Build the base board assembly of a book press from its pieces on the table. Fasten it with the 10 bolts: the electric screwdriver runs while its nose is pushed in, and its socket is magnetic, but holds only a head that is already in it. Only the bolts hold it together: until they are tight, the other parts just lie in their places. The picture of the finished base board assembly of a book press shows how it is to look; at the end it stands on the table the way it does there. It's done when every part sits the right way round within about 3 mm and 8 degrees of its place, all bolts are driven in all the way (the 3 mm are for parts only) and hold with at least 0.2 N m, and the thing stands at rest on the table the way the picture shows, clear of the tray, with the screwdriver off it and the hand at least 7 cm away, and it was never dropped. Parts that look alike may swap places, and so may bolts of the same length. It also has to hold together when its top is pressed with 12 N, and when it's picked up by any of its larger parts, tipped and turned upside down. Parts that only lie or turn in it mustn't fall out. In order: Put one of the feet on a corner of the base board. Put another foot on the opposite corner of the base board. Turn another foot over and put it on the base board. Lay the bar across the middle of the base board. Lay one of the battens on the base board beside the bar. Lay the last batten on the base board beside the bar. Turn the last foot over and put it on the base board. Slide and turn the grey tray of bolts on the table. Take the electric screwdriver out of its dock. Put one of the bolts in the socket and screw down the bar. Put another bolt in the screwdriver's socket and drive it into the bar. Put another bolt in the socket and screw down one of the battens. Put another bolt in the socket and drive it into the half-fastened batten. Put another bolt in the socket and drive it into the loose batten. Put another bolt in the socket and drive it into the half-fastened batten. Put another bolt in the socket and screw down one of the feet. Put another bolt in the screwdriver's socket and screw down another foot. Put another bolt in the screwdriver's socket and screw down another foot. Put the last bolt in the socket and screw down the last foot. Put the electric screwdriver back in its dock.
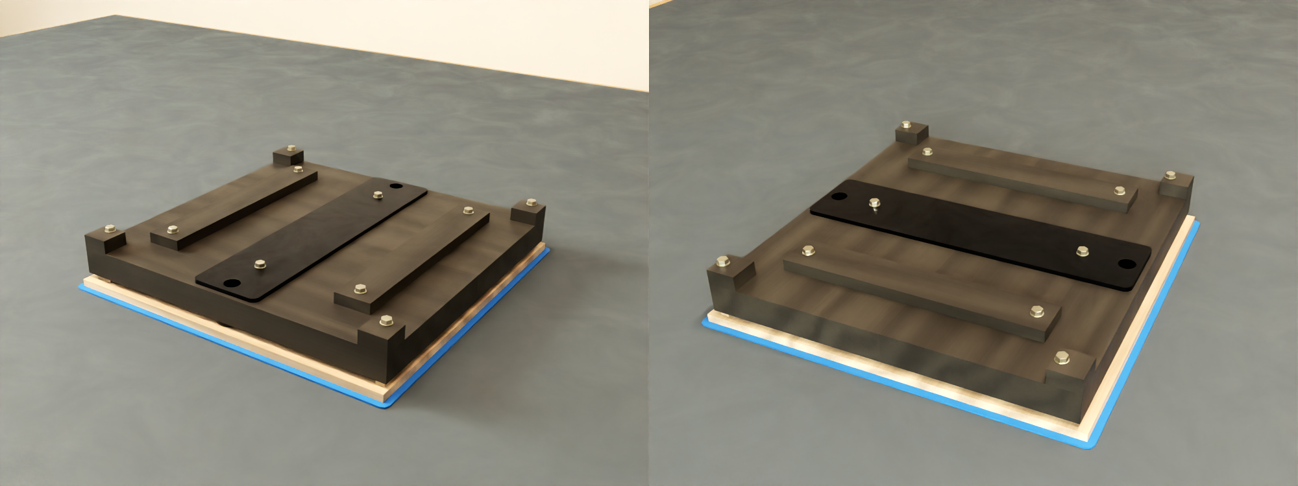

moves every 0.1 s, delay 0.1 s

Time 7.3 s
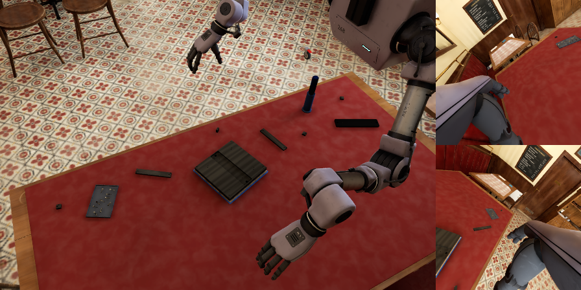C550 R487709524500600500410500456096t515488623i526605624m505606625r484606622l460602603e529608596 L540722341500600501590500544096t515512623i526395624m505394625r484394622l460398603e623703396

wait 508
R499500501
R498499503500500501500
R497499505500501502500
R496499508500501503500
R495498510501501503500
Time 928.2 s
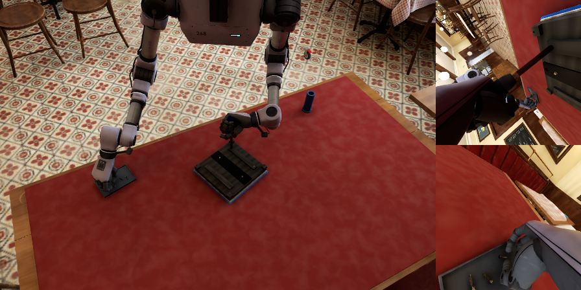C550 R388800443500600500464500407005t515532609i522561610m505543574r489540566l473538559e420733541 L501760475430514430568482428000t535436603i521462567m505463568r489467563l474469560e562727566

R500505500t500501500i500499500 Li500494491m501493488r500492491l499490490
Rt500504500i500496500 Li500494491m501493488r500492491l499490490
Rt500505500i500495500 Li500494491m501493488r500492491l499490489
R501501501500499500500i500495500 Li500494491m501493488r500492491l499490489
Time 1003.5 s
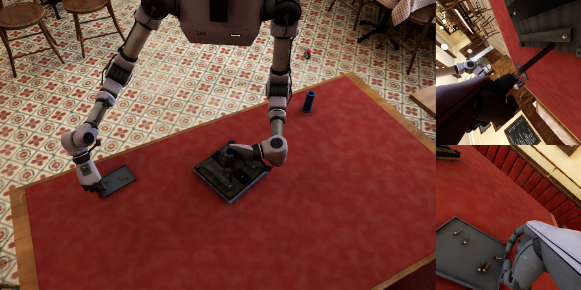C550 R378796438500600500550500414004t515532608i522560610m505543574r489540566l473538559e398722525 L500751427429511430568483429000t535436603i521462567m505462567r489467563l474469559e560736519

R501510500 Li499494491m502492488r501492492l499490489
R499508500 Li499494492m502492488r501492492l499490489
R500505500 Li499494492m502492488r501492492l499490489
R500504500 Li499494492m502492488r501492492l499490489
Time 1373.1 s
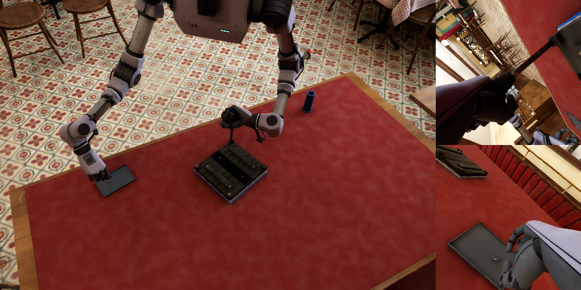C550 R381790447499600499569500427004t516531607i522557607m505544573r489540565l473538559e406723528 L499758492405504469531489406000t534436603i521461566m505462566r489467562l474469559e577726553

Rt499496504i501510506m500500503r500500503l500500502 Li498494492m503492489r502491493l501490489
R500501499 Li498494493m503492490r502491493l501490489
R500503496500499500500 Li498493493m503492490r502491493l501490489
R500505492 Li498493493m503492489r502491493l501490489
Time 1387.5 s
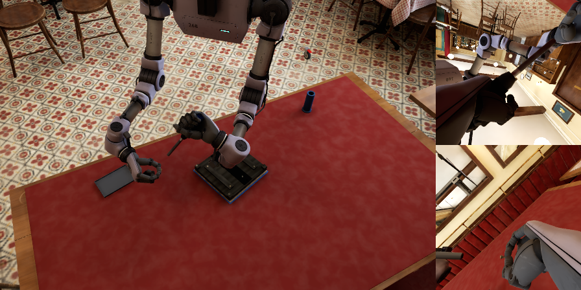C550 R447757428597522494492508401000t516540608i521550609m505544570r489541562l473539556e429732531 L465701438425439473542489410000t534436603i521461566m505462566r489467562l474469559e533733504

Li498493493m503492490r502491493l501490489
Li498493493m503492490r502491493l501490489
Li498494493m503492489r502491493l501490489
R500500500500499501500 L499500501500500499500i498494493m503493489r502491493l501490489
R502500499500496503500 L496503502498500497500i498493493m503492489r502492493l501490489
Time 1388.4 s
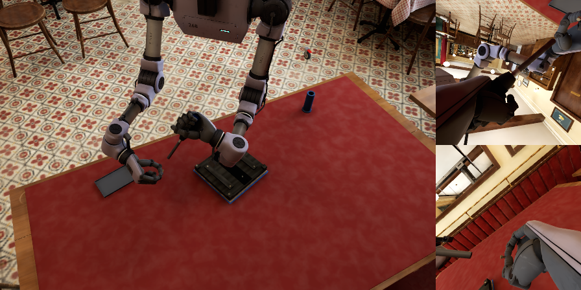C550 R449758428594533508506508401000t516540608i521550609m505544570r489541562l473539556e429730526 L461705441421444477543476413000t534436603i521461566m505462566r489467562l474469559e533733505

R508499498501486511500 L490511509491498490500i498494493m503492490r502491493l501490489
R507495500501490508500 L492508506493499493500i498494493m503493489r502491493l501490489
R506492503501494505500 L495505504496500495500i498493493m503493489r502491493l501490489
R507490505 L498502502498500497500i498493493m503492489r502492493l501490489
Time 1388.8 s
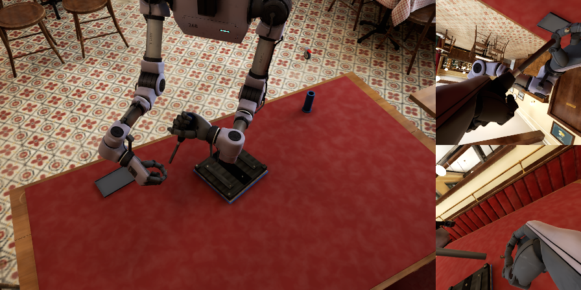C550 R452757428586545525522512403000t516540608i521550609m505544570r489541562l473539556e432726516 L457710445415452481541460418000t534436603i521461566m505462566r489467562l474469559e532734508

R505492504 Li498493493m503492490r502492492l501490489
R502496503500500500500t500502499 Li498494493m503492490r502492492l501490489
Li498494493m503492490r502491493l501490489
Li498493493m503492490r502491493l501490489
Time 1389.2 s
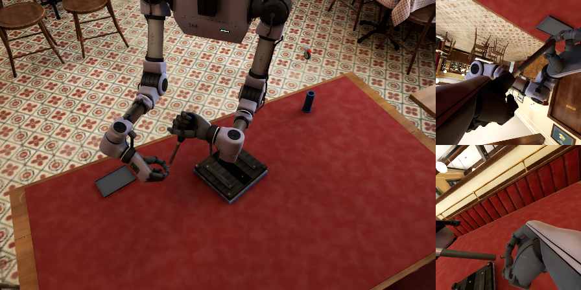C550 R454754430585546526523512403000t516540608i521550609m505544570r489541562l473539556e434726517 L457710445414453481540459418000t534436603i521461566m505462566r489467562l474469559e532734508

Li498493493m503492490r502491493l501490489
Li498494493m503492489r502491493l501490489
Li498494493m503493489r502491493l501490489
Li498494493m503492489r502492493l501490489
Li498493493m503492490r502492493l501490489
Li498493493m503492490r502492492l501490489
Li498494493m503492490r502491492l501490489
Li498494493m503492490r502491493l501490489
Li498493493m503492490r502491493l501490489
Li498493493m503492489r502491493l501490489
Li498494493m503493489r502491493l501490489
Li498494493m503493489r502492493l501490489
Li498494493m503492490r502492493l501490489
Li498493493m503492490r502492492l501490489
Li498493493m503492490r502491492l501490489
Li498494493m503492490r502491493l501490489
Li498494493m503492490r502491493l501490489
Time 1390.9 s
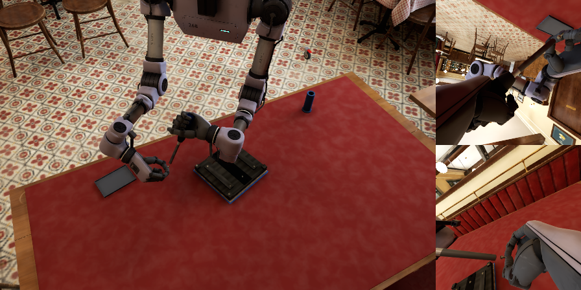C550 R454754430585546526523512403000t515540608i521550609m505544570r489541562l473539556e434726517 L457710445414453481540459418000t534436603i521461566m505462566r489467562l474469559e532734508

Li498494493m503492490r502491493l501490489
Li498493493m503493489r502491493l501490489
Li498493493m503493489r502491493l501490489
Li498494493m503492489r502492493l501490489
Li498494493m503492490r502492492l501490489
Li498494493m503492490r502492492l501490489
Li498493493m503492490r502491493l501490489
Li498493493m503492490r502491493l501490489
Li498494493m503492490r502491493l501490489
Li498494492m503493489r502491493l501490489
Li498494492m503493489r502491493l501490489
Li498493493m503492489r502491493l501490489
Li498493493m503492490r502492493l501490489
Li498493493m503492490r502492492l501490489
Li498493493m503492490r502492492l501490489
Li498493493m503492490r502491493l501490489
Li498493493m503492490r502491493l501490489
Li498493493m503492490r502491493l501490489
Li498493493m503492490r502491493l501490489
Li498493493m503493489r502491493l501490489
Li498493493m503493489r502492493l501490489
Li498494493m503492489r502492492l501490489
R501499500 Li498494493m503492490r502492492l501490489
R501497502501502500500i500496497 Li498493493m503492490r502491493l501490489
R502496503502503501500 Li498493493m503492490r502491493l501490489
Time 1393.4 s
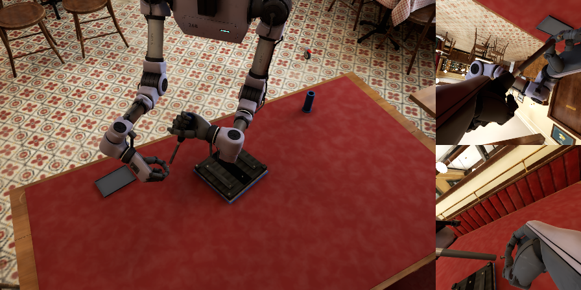C550 R454754430585546526523512403000t515540608i521550609m505544570r489541562l473539556e434726517 L457710445414453481540459418000t534436603i521461566m505462566r489467562l474469559e532734508

R502496503 Li498493493m503492490r502491493l501490489
R502497502501501500500 Li498494493m503492490r502491493l501490489
R501498501 Li498494493m503493489r502491493l501490489
R500498501 Li498494493m503493489r502492493l501490489
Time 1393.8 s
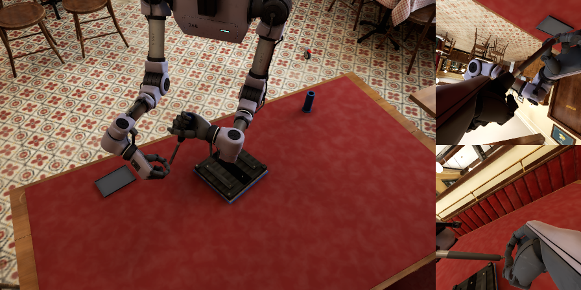C550 R455753431585546524520514403000t515540607i521550609m505544570r489541562l473539556e436728519 L457710445414453481540459418000t534436603i521461566m505462566r489467562l474469559e532734508

Li498493493m503492489r502492492l501490489
Li498493493m503492490r502492492l501490489
R500499499t502502500 Li498494493m503492490r502491493l501490489
R501500499 Li498494493m503492490r502491493l501490489
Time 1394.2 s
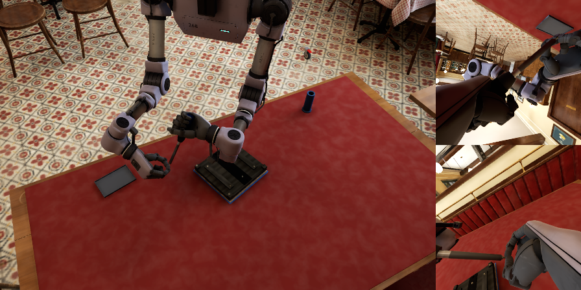C550 R455752431585546524519515403000t515540607i521550609m505544570r489541562l473539556e436728520 L457710445414453481540459418000t534436603i521461566m505462566r489467562l474469559e532734508

R501500500 Li498493493m503492490r502491493l501490489
R501500501 Li498493493m503492490r502491493l501490489
R500500501 Li498494493m503493489r502491493l501490489
R499500501 Li498494493m503493489r502492493l501490489
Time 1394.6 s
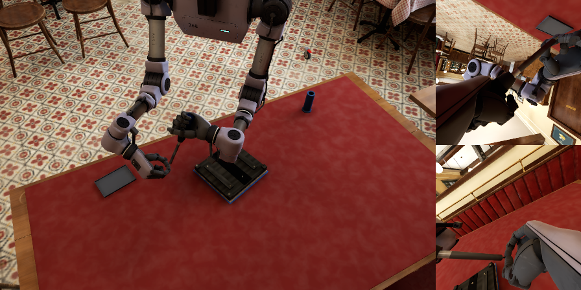C550 R455752431585546524519515403000t516540608i521550609m505544570r489541562l473539556e436728520 L457710445414453481540459418000t534436603i521461566m505462566r489467562l474469559e532734508

Li498493493m503492489r502492492l501490489
R500499500 Li498493493m503492490r502492492l501490489
Rt501503499 Li498494493m503492490r502491493l501490489
Li498494493m503492490r502491493l501490489
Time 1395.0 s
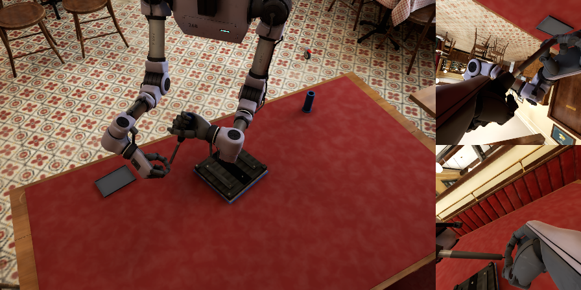C550 R455752432585546524519515403000t516540608i521550609m505544570r489541562l473539556e436728520 L457710445414453481540459418000t534436603i521461566m505462566r489467562l474469559e532734508

R501499500 Li498493493m503492490r502491493l501490489
Li498493493m503492490r502491493l501490489
Li498494493m503492489r502491493l501490489
Li498494493m503493489r502492493l501490489
Li498494493m503493489r502492492l501490489
Li498493493m503492490r503492492l501490489
Li498493493m503492490r502491493l501490489
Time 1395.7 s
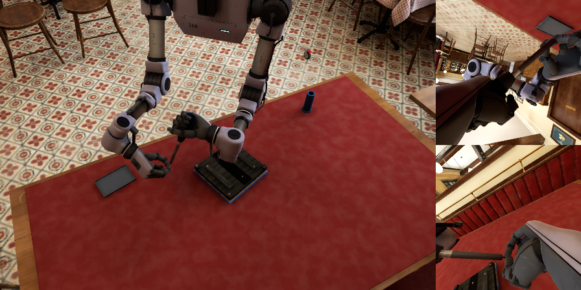C550 R455752432585546524519515403000t515540608i521550609m505544570r489541562l473539556e436728520 L457710445414453481540459418000t534436603i521461566m505462566r489467562l474469559e532734508

Li498493493m503492490r502491493l501490489
Li498494493m503492490r502491493l501490489
Li498494493m503492490r502491493l501490489
Li498493493m503492490r502491493l501490489
Li498493493m503493489r502492493l501490489
Li498494493m503493489r503492492l501490489
Li498494493m503492489r503492492l501490489
Li498493493m503492490r503491493l501490489
Li498493493m503492490r502491493l501490489
Li498493493m503492490r502491493l501490489
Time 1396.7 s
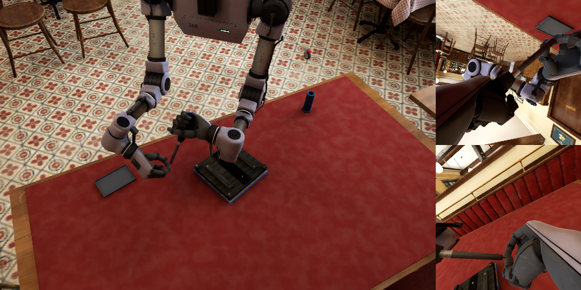C550 R455752432585546524519515403000t515540608i521550609m505544570r489541562l473539556e436728520 L457710445414453481540459418000t534436603i521461566m505462566r489467562l474469559e532734508

Li498494493m503492490r502491493l501490489
Li498494493m503492490r502491493l501490489
Li498493493m503493489r503492493l501490489
Li498493493m503493489r503492492l501490489
Li498494493m503492489r503492492l501490489
Li498494493m503492490r503491493l501490489
Li498493493m503492490r502491493l501490489
Li498493493m503492490r502491493l501490489
Li498493493m503492490r502491493l501490489
Li498494493m503492490r502491493l501490489
Li498494493m503492490r503491493l501490489
Li498493493m503493489r503492492l501490489
Li498493493m503493489r503492492l501490489
Li498493493m503492489r503491493l501490489
Li498494493m503492490r502491493l501490489
Li498494493m503492490r502491493l501490489
Li498493493m503492490r503491493l501490489
Li498493493m503492490r503491493l501490489
Li498493493m503492490r503492493l501490489
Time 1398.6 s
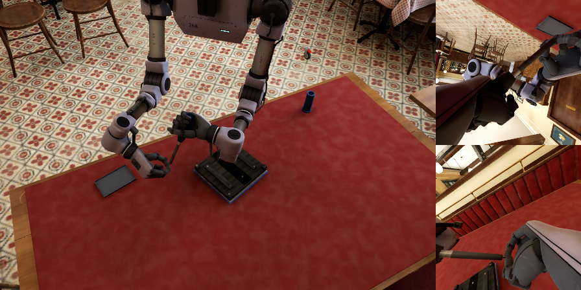C550 R455752432585546524519515403000t515540608i521550609m505544570r489541562l473539556e436728520 L457710445414453481540459418000t534436603i521461566m505462566r489467562l474469559e532734508

Li498494493m503492490r503492492l501490489
Li498494493m503493489r503492492l501490489
Li498493493m503493489r503491493l501490489
Li498493493m503492490r503491493l501490489
Li498493493m503492490r503491493l501490489
Li498494493m503492490r503491493l501490488
Li498494493m503492490r503491493l501490488
Li498493493m503492490r503491493l501490489
Li498493493m503492490r503491493l501490489
Li498493493m503493489r503492492l501490489
Li498494493m503493489r503492492l501490489
Li498494493m503492489r503491493l501490489
Li498493493m503492490r503491493l501490489
Li498493493m503492490r503491493l501490489
Li498493493m503492490r503491493l501490489
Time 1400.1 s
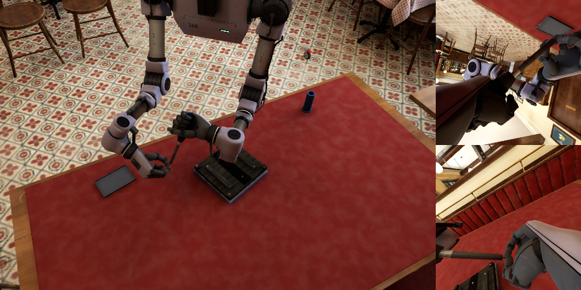C550 R455752432585546524519515403000t515540608i521550609m505544570r489541562l473539556e436728520 L457710445414453481540459418000t534436603i521461566m505462566r489467562l474469559e532734508

Li498493493m503492490r503491493l501490489
Li498494493m503492490r503491493l501490489
Li498494493m503492490r503492492l501490489
Li498493493m503492490r503492492l501490489
Li498493493m503492490r503491493l501490489
Li498493493m503492490r503491493l501490489
Li498493493m503493489r503491493l501490489
Rt501501500i500498499 Li498494493m503493489r503491493l501490489
Rt500499500i500501500 Li498494493m503492489r503491493l501490489
Li498493493m503492490r503491493l501490489
Rt500499500i500501500 Li498493493m503492490r503492492l501490489
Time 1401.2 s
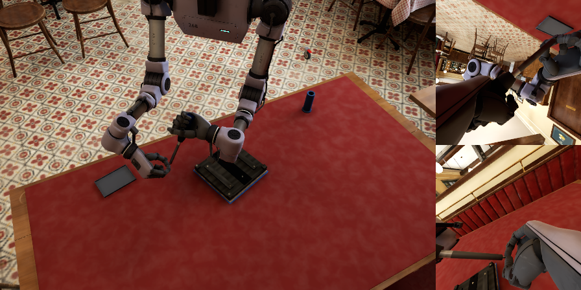C550 R455752432585546524519515403000t515539608i521550609m505544570r489541562l473539556e436728520 L457710445414453481540459418000t534436603i521461566m505462566r489467562l474469559e532734508

Rt500499500i500501500 Li498493493m503492490r503492492l501490489
Rt500498500i500502500 Li498493493m503492490r503491493l501490489
Rt500494500i500506500 Li498493493m503492490r503491493l501490489
Rt500493500i501509500m500500502r500499502l500499502 Li498493493m503492490r503491493l501490489
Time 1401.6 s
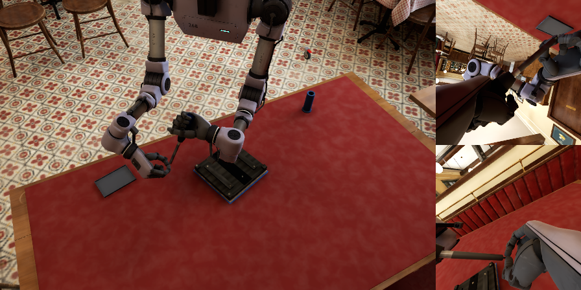C550 R455752432585546524519515403000t515538608i521552609m505544570r489541562l473539556e436728520 L457710445414453481540459418000t534436603i521461566m505462566r489467562l474469559e532734508

Rt500496500m500500503r500499503l500499503 Li498494493m503493490r503491493l501490489
Rm500500503 Li498494493m503493489r503491493l501490489
Rm500500502r500500502 Li498494493m503492489r503492493l501490489
Li498493493m503492490r503492492l501490489
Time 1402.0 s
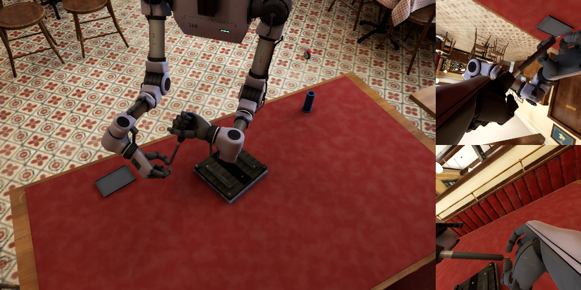C550 R455752432585546524519515403005t515532608i522560609m505544573r489540565l473538559e436728520 L457710445414453481540459418000t534436603i521461566m505462566r489467562l474469559e532734508

R497500499 L502501501i498493493m503492490r503492492l501490489
R493498497 L507503502i498494493m503492490r503491493l501490489
R489497496500500501500 L513506503501499499500i498494493m503492490r503491493l501490489
R488497497500501502500 L519507503503498498500i498494493m503492490r503491493l501490489
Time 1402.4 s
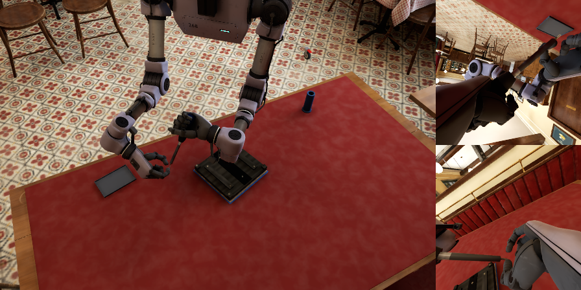C550 R454751431585546524519515403005t515532608i522561609m505544574r489540566l473538559e435728519 L458711446414453481540459418000t534436603i521461566m505462566r489467562l474469559e533734508

R486498502500502504500 L528510504505498497500i498494493m503493489r503491493l501490489
R483498508499503508500 L537514505507497495500i498494493m503493489r503491493l501490489
R479496514499504512500 L544517506509495494500i498493493m503492489r503491493l501490489
R474495519499505515500 L548518507510495494500i498493493m503492490r503492493l501490489
